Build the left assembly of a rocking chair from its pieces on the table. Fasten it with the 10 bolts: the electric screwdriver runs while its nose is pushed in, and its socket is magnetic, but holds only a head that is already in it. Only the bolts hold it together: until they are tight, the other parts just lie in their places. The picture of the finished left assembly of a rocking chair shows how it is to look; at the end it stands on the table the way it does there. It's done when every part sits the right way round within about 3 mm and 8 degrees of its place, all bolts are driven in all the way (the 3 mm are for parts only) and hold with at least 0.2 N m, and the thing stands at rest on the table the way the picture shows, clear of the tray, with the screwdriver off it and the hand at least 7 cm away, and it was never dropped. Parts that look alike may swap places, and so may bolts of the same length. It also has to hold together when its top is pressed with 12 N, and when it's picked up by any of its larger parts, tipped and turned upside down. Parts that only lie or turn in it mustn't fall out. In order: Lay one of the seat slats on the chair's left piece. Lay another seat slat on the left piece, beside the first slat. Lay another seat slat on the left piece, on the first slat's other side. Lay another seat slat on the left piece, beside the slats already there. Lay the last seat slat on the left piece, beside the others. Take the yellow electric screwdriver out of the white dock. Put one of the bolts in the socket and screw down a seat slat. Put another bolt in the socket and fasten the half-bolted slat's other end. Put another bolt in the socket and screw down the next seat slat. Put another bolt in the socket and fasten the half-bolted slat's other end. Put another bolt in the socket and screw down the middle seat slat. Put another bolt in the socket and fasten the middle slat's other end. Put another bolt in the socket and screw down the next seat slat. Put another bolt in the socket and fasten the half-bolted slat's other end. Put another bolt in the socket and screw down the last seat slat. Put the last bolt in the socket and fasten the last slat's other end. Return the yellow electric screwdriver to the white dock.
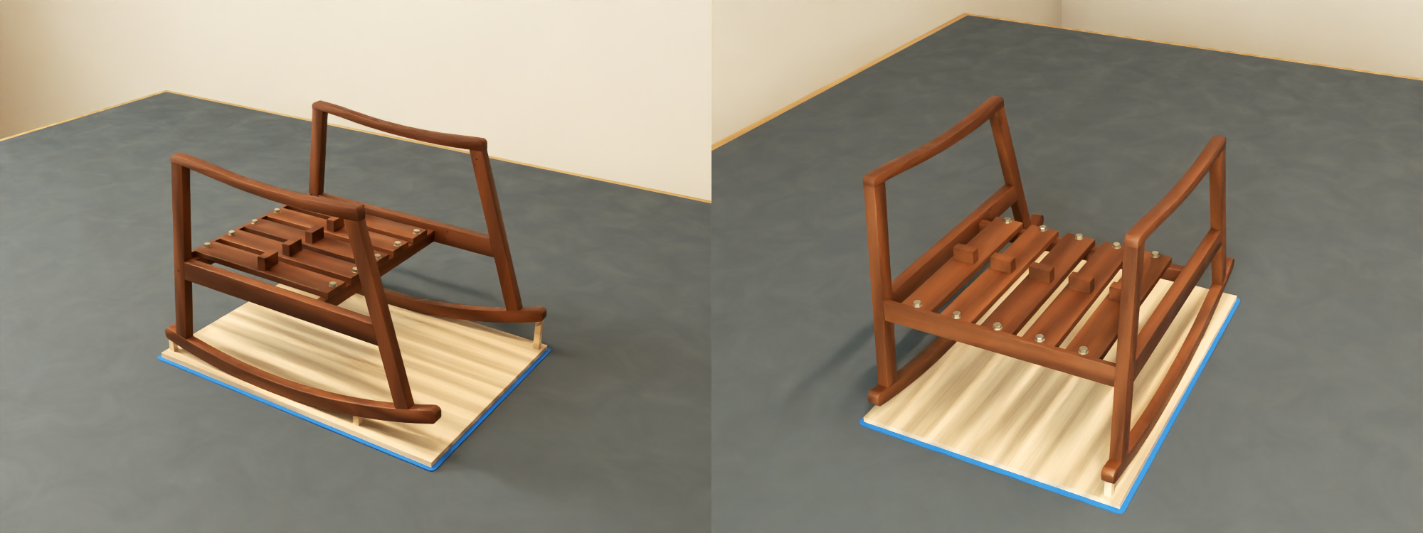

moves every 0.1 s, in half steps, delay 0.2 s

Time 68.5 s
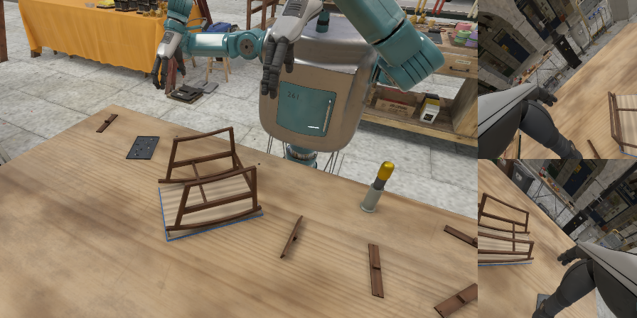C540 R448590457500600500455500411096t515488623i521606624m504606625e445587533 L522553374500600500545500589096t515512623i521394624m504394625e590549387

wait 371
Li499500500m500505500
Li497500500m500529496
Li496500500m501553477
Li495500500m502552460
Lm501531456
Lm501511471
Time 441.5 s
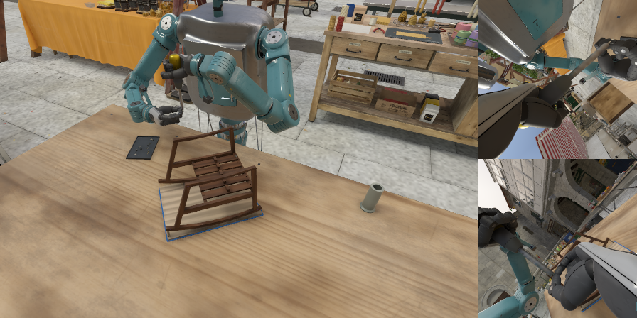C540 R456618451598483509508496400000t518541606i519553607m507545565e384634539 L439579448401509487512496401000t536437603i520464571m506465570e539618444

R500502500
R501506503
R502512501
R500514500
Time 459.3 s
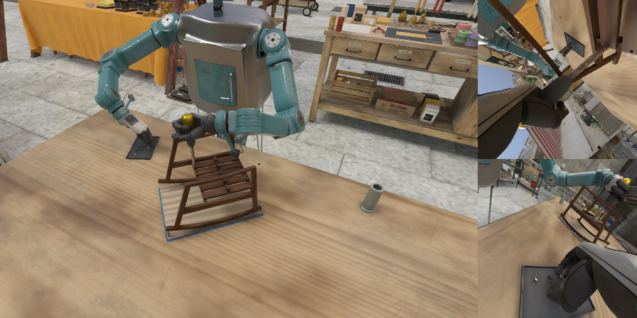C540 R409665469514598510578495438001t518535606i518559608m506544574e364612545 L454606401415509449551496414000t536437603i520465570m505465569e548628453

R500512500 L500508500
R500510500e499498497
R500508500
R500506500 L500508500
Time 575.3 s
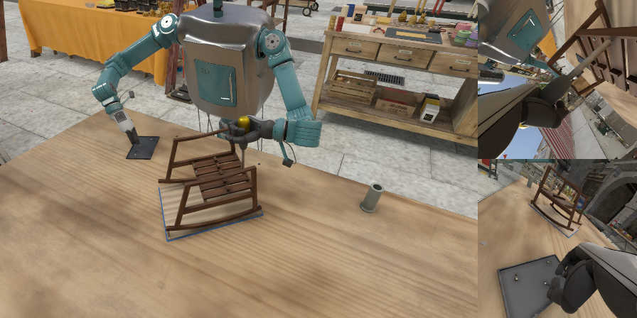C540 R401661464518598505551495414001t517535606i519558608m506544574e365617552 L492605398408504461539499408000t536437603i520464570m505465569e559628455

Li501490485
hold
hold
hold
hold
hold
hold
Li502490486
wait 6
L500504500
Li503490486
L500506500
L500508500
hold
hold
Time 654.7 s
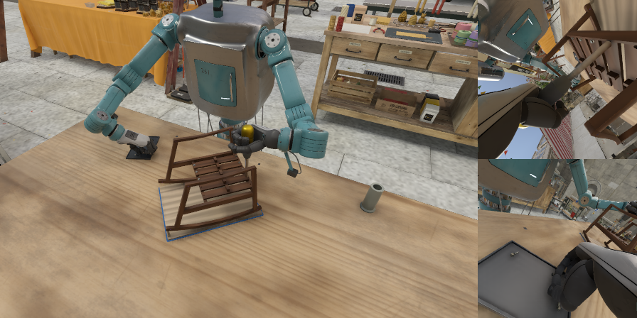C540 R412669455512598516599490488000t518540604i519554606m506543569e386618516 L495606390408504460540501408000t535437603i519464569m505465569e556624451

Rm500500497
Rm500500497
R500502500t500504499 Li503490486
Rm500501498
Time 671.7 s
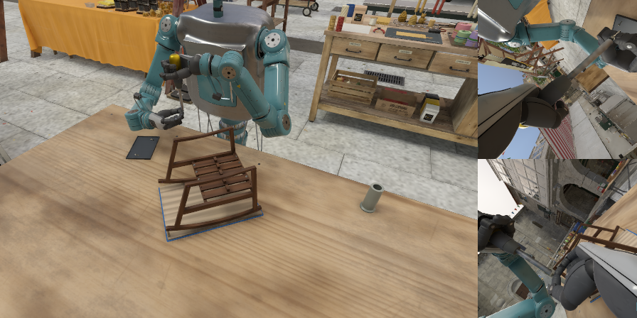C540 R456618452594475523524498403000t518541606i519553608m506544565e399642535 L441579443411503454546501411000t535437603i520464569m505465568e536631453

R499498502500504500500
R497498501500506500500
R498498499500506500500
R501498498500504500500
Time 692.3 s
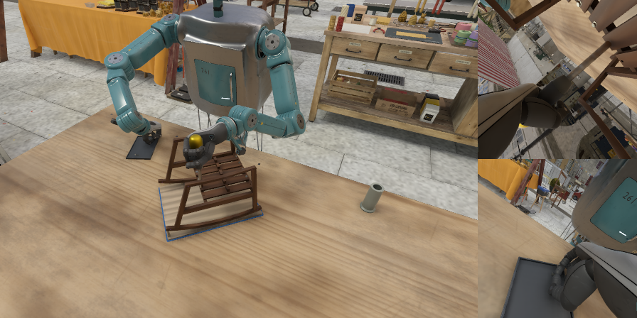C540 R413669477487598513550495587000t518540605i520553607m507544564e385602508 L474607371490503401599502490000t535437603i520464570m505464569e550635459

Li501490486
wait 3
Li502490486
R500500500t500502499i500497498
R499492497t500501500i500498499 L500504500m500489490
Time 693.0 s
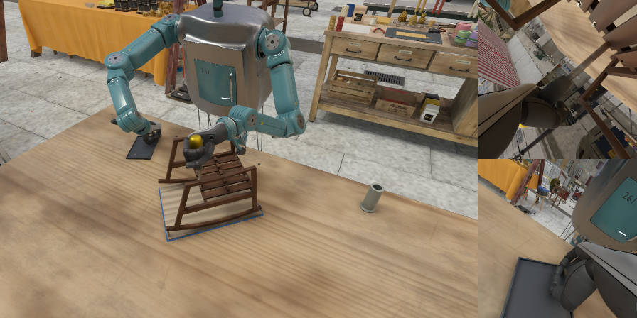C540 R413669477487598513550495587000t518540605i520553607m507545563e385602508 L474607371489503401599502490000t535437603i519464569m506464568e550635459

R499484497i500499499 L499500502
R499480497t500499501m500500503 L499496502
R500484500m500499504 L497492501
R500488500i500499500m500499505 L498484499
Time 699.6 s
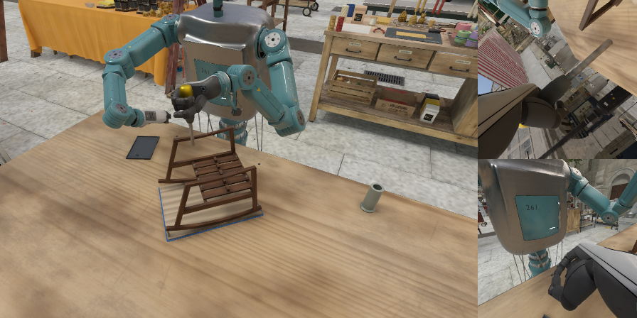C540 R425644479497568573599494510000t518540606i520553608m507544565e387598506 L466580391473502404596502473000t535437603i520464569m505464568e548626451

R506490500522530499500i500498498 L487486536500516500500i502490486
R506490500520530497500 L487486536500516500500
R504490500519528494500 L485488535502514501500
R504492501519528494500 L485490535502514501500
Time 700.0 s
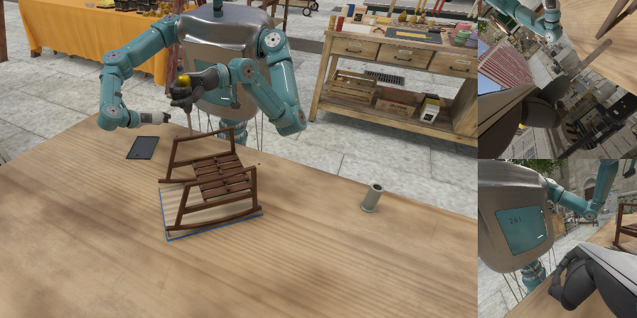C540 R427641479514556582599495487000t518540606i519553608m507544565e384600509 L462577399463502407593502463000t535437603i520464569m506464568e549625450

R504492501519530494500 L484492537500516500500m500489490
R504490500519530494500 L486494537500516500500
R506490500520530492500 L483494539500514500500
R506490500521530491500e477528538 L483496539503514499500e491502501
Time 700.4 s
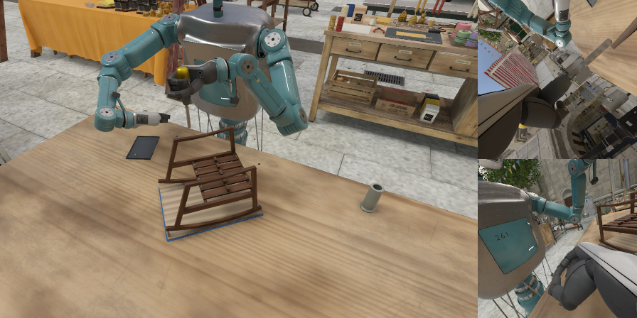C540 R428639480534544583594494465000t518540606i519553608m507544565e379603514 L459575407453502412588502453000t535437603i520464569m506464568e549624449

R506490500519530490500e479536544 L483496539503514499500
R506492500517530489500 L485498539500512500500
R506490500516530487500e483536547 L486498537500510500500m499489490
R506490500516530487500 L486500537501510498500
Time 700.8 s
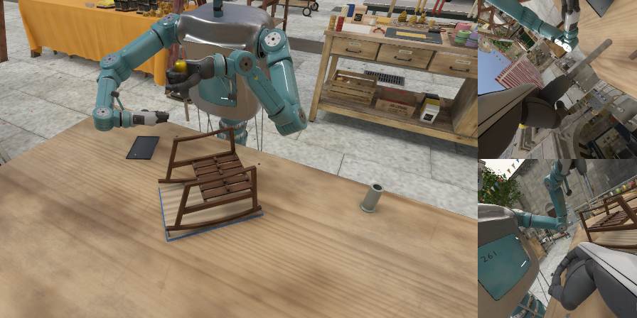C540 R430636479554529579584495445000t518540606i519553608m507544565e374609522 L455574415445502417583502445000t535437603i520464569m506464568e547624450

R508490501518530487500e487538553 L485498539501510498500
R511490500516530487500 L483500541502510501500
R511492498514530484500e495540554 L483500541502510501500
R511490498513530483500e499540553 L483500539500508500500
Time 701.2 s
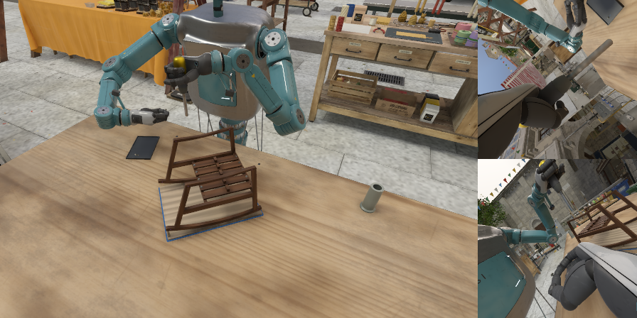C540 R433633479572515568569495428000t518540606i519553608m507544565e371616533 L452574424439502421579502439000t535437603i520464569m505464568e546625450

R513490499513530483500e503540555 L486500537500506500500
R515488495511530483500e506538551 L485500535501504498500m501489489
R518488492511530481500e514540548 L486502531501504498500
R521488489510530480500e520542544 L488502527
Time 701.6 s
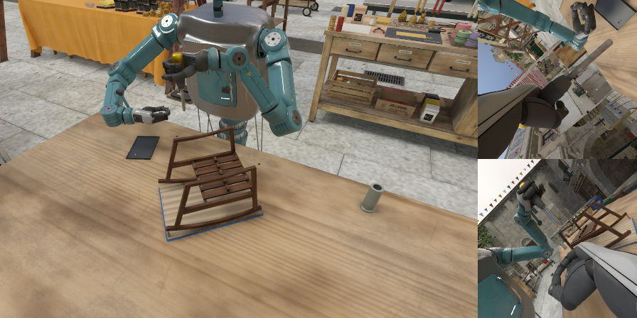C540 R436631478586500552552495414000t518540606i519553608m507544565e372624544 L448575432435502424576502435000t535437603i520464569m505464568e542626450

R525490486507528481500e526542540 L488504526502504501500
R528490476507526481500e533544525 L490506520m500489490
R533490463506524483500e542544507 L493506514
R541494441503516491500e555542472 L496508511
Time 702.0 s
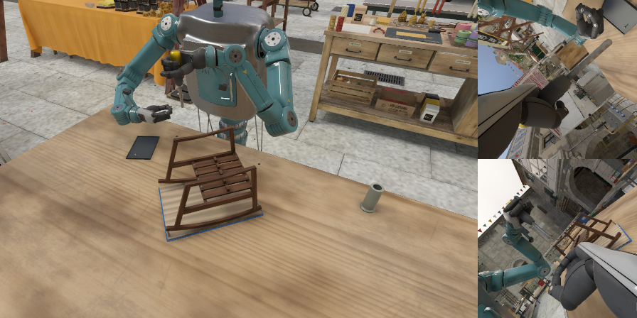C540 R441628474593485532532495405000t518540606i519553607m507544565e377633552 L445575438433502426574502433000t535437603i520464569m506465568e539627451

R550496423501508496500 L498508506
R552492419501502498500 L499508502
R546484429 L500508500
R529476455 L500506500
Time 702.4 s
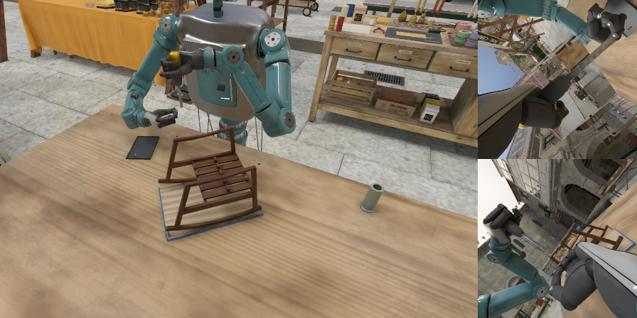C540 R450626460595478523523496403000t518540606i519553607m507544565e388639541 L445577440433502426574503433000t535437603i520464569m506465568e539629452

R512472479 L500504500
R503478493 L500502500
R501486498 L500502500
hold
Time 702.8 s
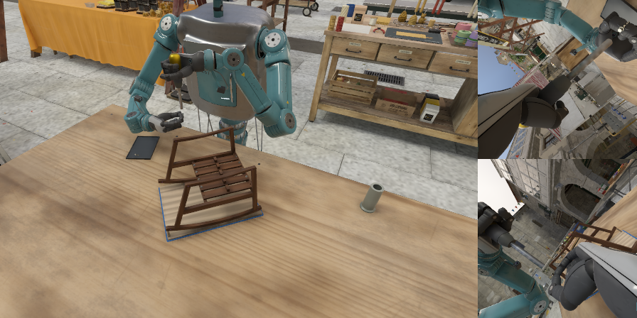C540 R455621452595478523523496403000t518540606i519553607m507544565e390637534 L444579440433502426574503433000t535437603i520464569m506465568e539630453

R499498502
hold
hold
hold
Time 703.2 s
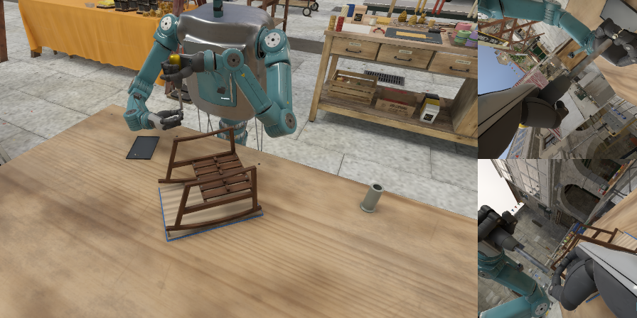C540 R455620452595478523522496403000t518540606i519553607m507544565e390637535 L444579440433502426574503433000t535437603i520464569m506465568e540630453

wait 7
Lm499488490
hold
hold
hold
hold
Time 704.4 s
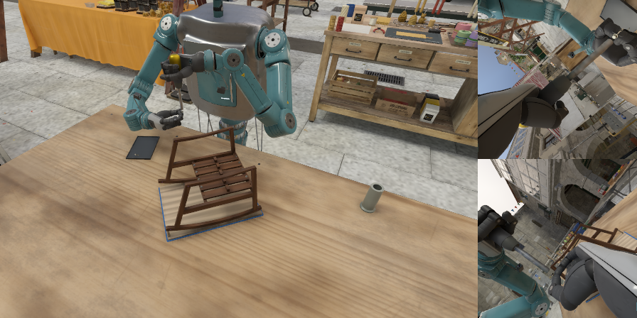C540 R455620452595478523522496403000t518540606i519553607m507544565e390637535 L444579440433502426574503433000t535437603i520464569m505464568e540630453

hold
Lm501489490
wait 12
Ri500498499
hold
R500498500
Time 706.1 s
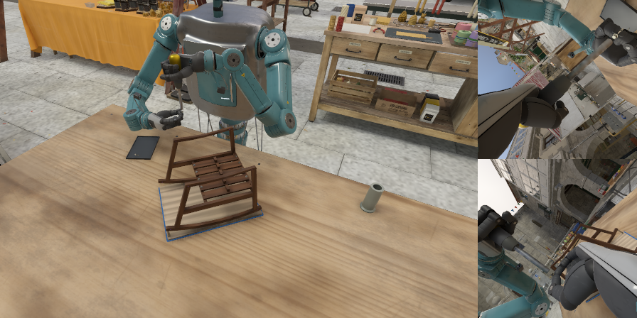C540 R455620452595478523522496403000t518540606i519553607m507544565e390637535 L444579440433502426574503433000t535437603i520464569m506464568e540630453

R500496500501498503500
R500496500
R500494500501498503500
R500494500499496502500
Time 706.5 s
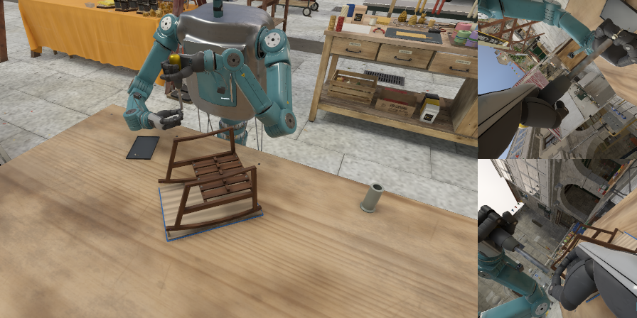C540 R455619452595479523523496403000t518540606i519553608m507544565e389636534 L444579440433502426574503433000t535437603i520464569m506464568e540630453

R498494499499496504500
R497496501 Lm499489490
R499496502501502503500
R499496502500504500500
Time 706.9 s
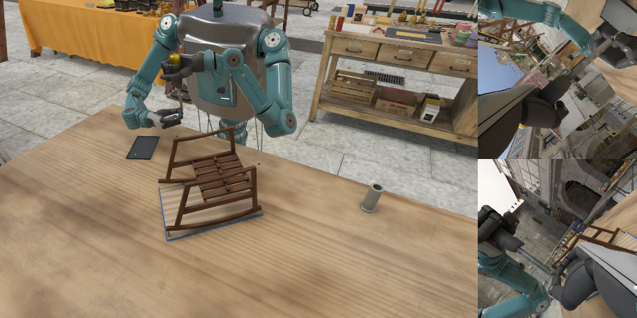C540 R455618452595481526525497403000t518540606i519553608m507544565e388635533 L444579439433502426574503433000t535437603i520464569m506464568e540630453

R500498500500506500500 Lm500489490
R500498500500506500500 L500500500501500498500
R501498498500504500500
R503498499500504500500
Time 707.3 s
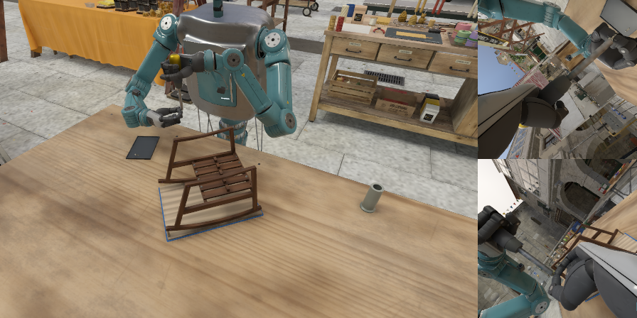C540 R455618452596481522522497403000t518540606i519553608m507544565e388635535 L444579439433502426574503433000t535437603i520464569m505464568e540630453

R502498501500506500500
R501498503 Lm501489490
R501498503500504500500
R499498502500506500500
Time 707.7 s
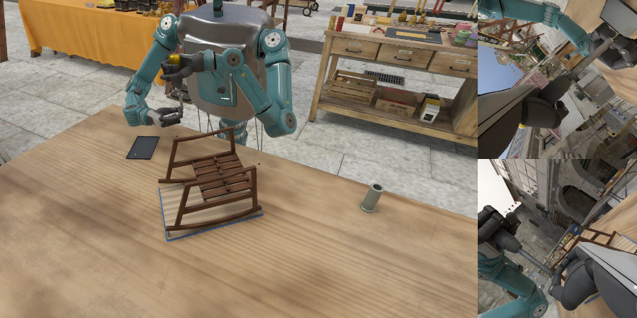C540 R455618452596481519519497402000t518540606i519553608m507544565e387636536 L444579440433502426574502433000t535437603i520464569m505464568e540629453

hold
R498500499500504500500
R499498497500504500500
R499498497500506500500
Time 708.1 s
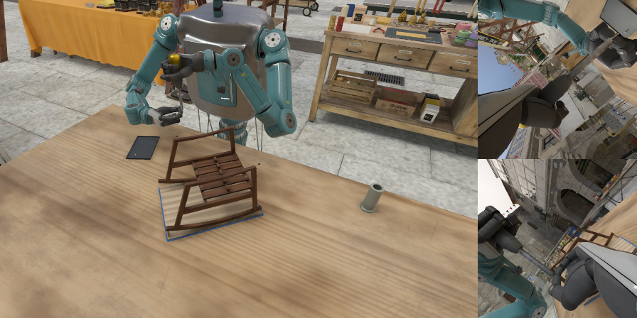C540 R455618452597481516516497401000t517541606i519553608m507544565e387636537 L444579440433503426574502433000t535437603i520464569m506464568e540629453

hold
R502502501500504500500 Lm500489490
R502500501500506500500
R501500503500506500500
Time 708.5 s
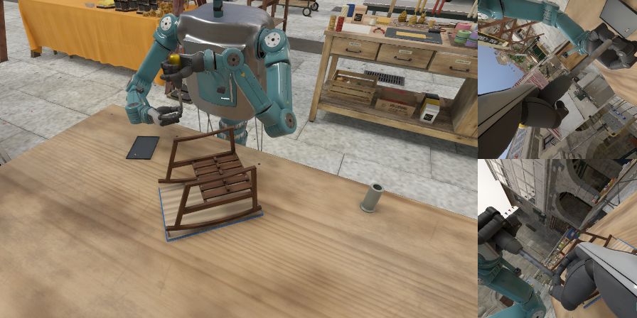C540 R455617451597481513513497401000t518541606i519553608m507544565e387637538 L444579439433502426574502433000t535437603i520464569m506464568e540629453

R499500502500504500500
hold
R499502502500502500500 L500498500
R501508503
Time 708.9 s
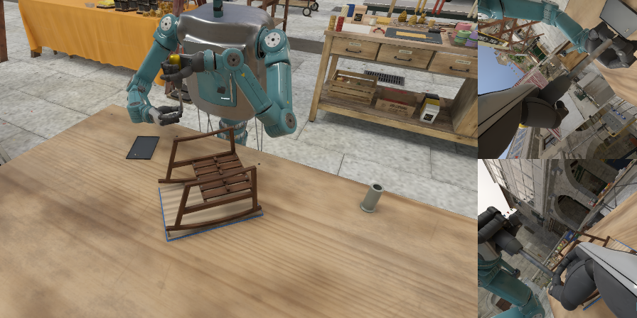C540 R455617451598481509509497400000t518541606i519553608m507544565e387637540 L444579440433502426574502433000t535437603i520464569m506465568e540630453

R500512500
R500514500e503500499
R500512500
R500510500
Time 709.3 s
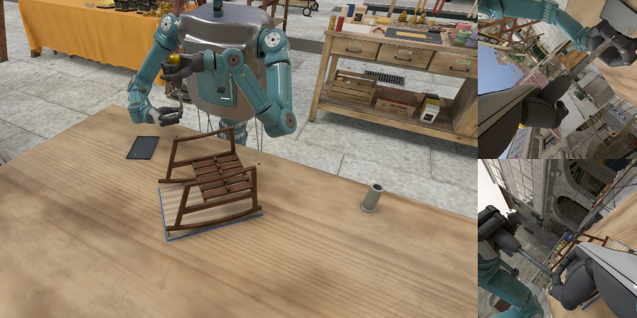C540 R455619451598481509508497400000t518541606i519553608m507544565e387638540 L444579440433502426574502433000t535437603i520464569m506465568e540629453

R500506500t500502499i500498499
R500504500
hold
R500498500
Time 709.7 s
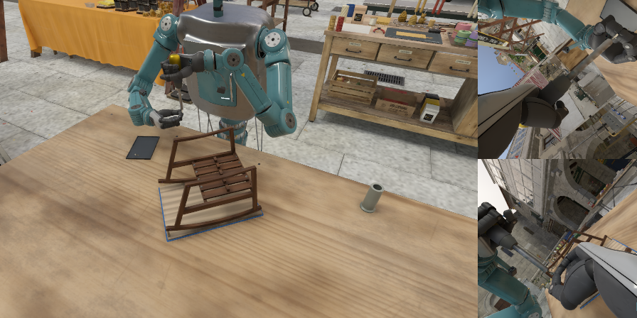C540 R455621451598481509508497400000t518541606i519552607m507544565e388638541 L444579439433502426574502433000t535437603i520464569m506464568e540629453

R500498500i500498499
Lm499489490
hold
hold
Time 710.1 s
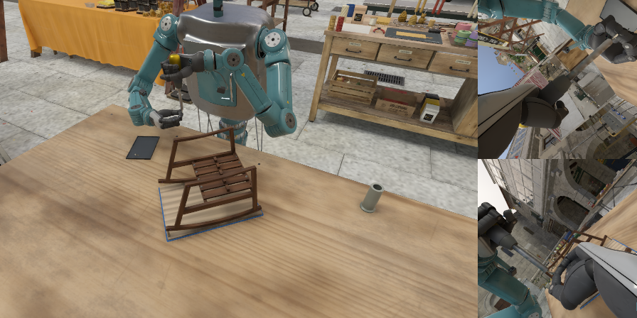C540 R455621451598481509508497400000t518541606i519552607m507544565e388638541 L444579440433502426574502433000t535437603i520464569m506464568e540629453

Lm500489490
hold
hold
hold
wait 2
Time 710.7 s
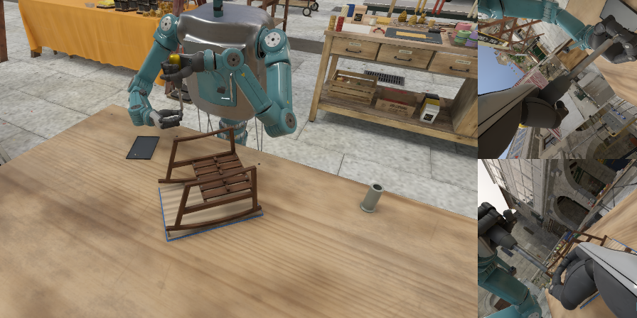C540 R455621451598481509508497400000t518541606i519552607m507544565e388638541 L444579440433502426574502433000t535437603i520464569m505464568e540629453

Lm501489490
hold
hold
hold
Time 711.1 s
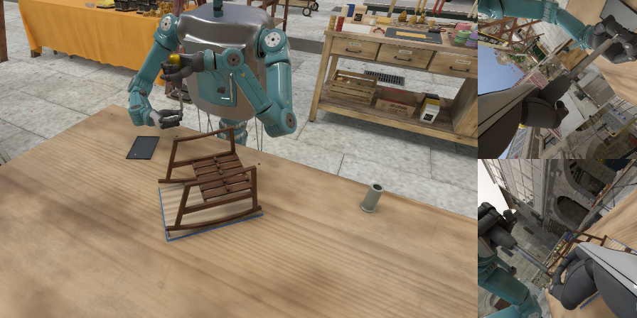C540 R455621451598481509508497400000t518541606i519552607m507544565e388638541 L444579440433502426574502433000t535437603i520464569m506464568e540629453

hold
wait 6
Lm500489490
hold
hold
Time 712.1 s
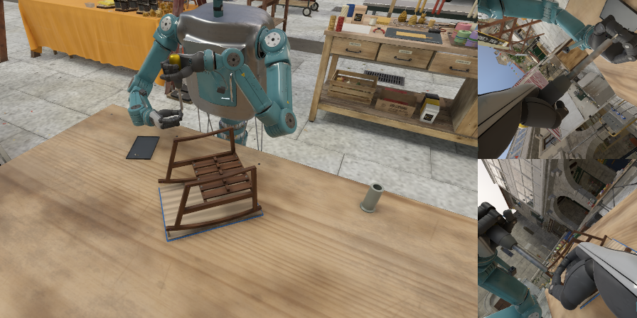C540 R455621451598481509508497400000t518541606i519552607m507544565e388638541 L444579440433502426574502433000t535437603i520464569m506464568e540629453

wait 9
Lm499489490
L500498500
R491506501499500502500 L507488494
R478514501499500504500i500499500 L516478487502496501500
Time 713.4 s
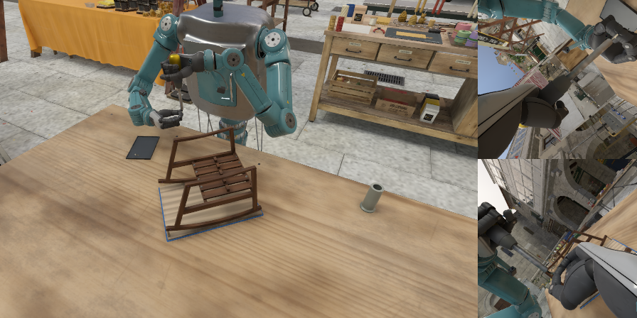C540 R455621451598481509508497400000t518541606i519552607m507544565e388638541 L444579440433502426574502433000t535437603i520464569m505464568e540629453

R464520499498502510500i500498500 L535474468502492501500
R453526500498504516500i500498499 L553474449501490498500
R444530501497504526500t500501499i500500499m500500502 L567474435501486498500m501489490
R442534502497504537500t500499500i500502500m500498504 L572478433500480500500e554484499
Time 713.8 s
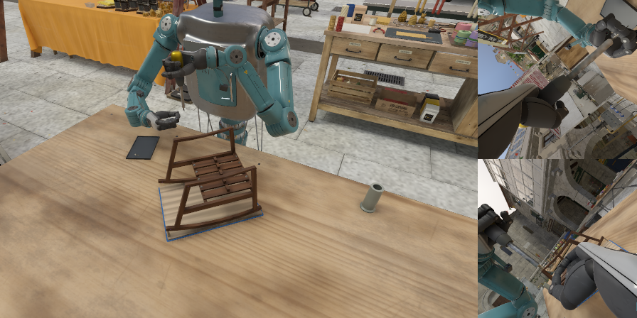C540 R450624451599486508507497400000t518541606i519552607m507544565e385637542 L450575435436502424576503436000t535437603i520464569m505464568e545625450

R440532501495506547500t499496501i499505501m500498505 L573482435500476500500
R442528502495508554500t500497501i500503501m500498505 L575484436500472500500
R448524502495510560500t500496500i499504500m500500502 L575488436501466498500e536494507
R452522503496510563500i500502500m500500502 L574494434503462499500
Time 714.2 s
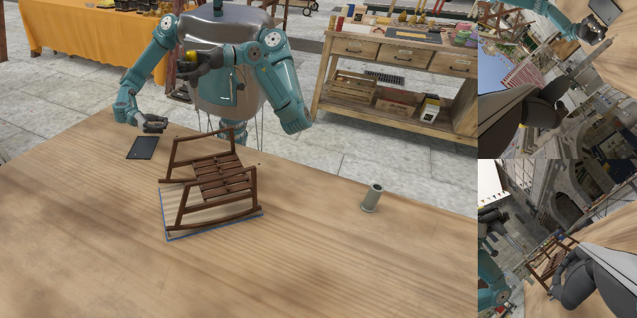C540 R437632452599515504504496400000t517539606i519555608m507542570e375628545 L465570420447502415585502447000t535437603i520464569m506464568e556622450

R456522503496510563500t500497500i500502500m500501502 L571498435502458501500
R461522502498510563500i500501500e455426500 L569502434500456500500
R463524503498508563500 L567508435500456500500
R458526504498508563500m499501501 L567516435500458500500
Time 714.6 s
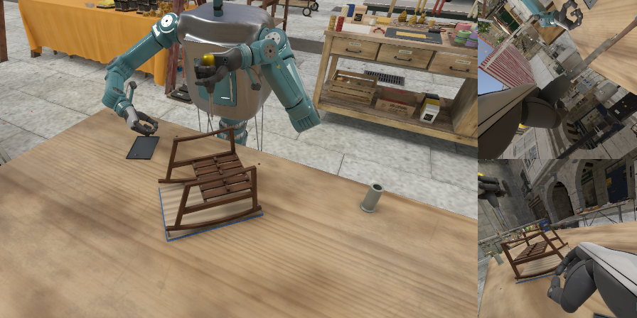C540 R427639452582557496499494400000t518536606i519558608m507543573e364613547 L482569406472502404596502473000t535437603i520464569m506464568e561622452

R454530502498510563500 L566528437500460500500e505522521
R451534501499510559500 L568536438500464500500
R449536500500508551500m500500501 L565548439502468501500
R449538498499506542500 L565558441502472501500
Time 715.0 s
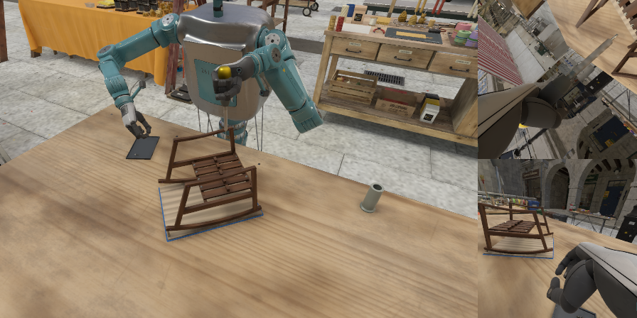C540 R417646452549587491496491400001t518535607i519558608m506543574e361606546 L497574392501502400600502501000t535437603i520464569m506464568e563626456

R455538500499504532500 L561566446500478500500
R461536501500504523500 L555568450501482498500e512534541
R471532502501502515500 L542566462501488498500
R484528503501502509500 L529564474502492501500
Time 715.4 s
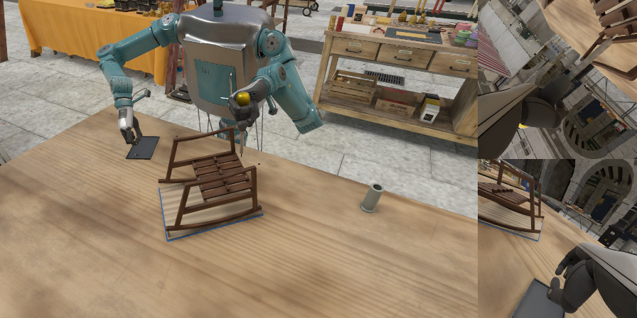C540 R405654452522597489494490401001t518535607i519558608m506543574e362606546 L511586380520502402598502520000t535437603i520464569m506464568e567632464

R493522502 L515550489
R500516500 L505536498
L500524500500498500500
R502504501 L498514499i501490486m500489489
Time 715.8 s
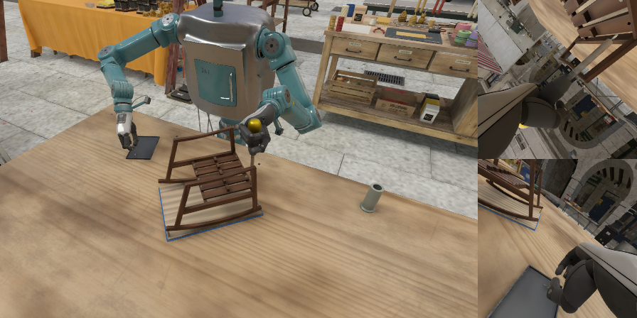C540 R402660452517598489494490401001t518535607i519558608m506543574e362608547 L517598375524502403597502524000t535437603i520464569m506464568e568636470

R500502500 L498506499
L500500500502500501500
R500500500
Li502490486
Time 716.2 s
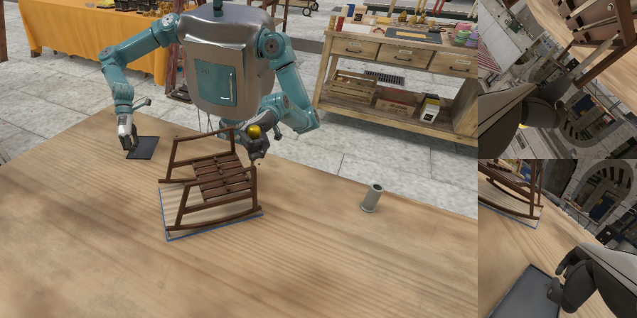C540 R402661452517598489494490401001t518535607i519558608m506543574e362609547 L517601375525502403597502525000t535437603i519464569m505465568e568638472

Lm500489490
hold
hold
hold
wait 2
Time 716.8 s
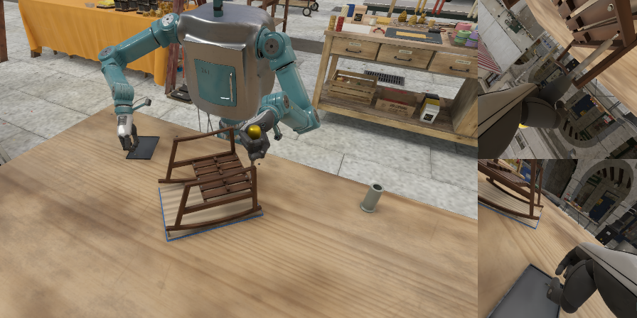C540 R402661452517598489494490401001t518535607i519558608m506543574e362609547 L517601375525502403597502525000t535437603i520464569m505465568e568637471

hold
hold
hold
hold
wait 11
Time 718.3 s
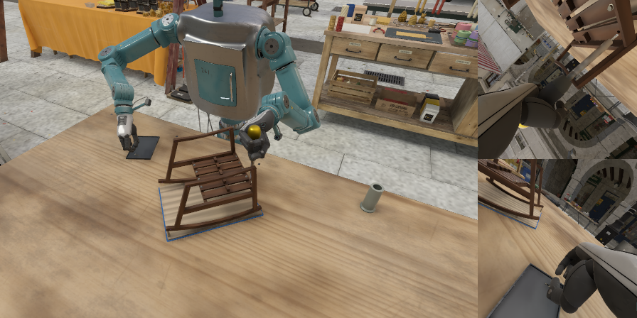C540 R402661452517598489494490401001t518535607i519558608m506543574e362609547 L517601375525502403597502525000t535437603i520464569m505465568e568637471

Li502490487
hold
L497502501
L496504500
L498504499
L498504499
L500504500
